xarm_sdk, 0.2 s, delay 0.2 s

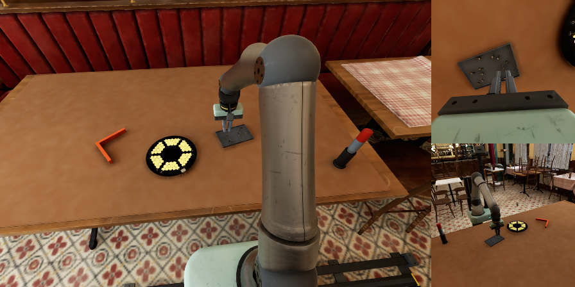R 579 25 54, 0 0 -100, 1 100 0, 9. Base. Camera 9 141 651, 63 -7 -77, -12 -99 0
arm.set_servo_cartesian([579.3, 24.7, 53.8, 179.9, 0.1, 179.3])
arm.set_gripper_position(73)
base.move(0.0, 0.0, 0.0)

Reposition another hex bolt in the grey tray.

arm.set_servo_cartesian([579.2, 25.1, 51.9, 179.9, 0.1, 179.6])
arm.set_gripper_position(75)
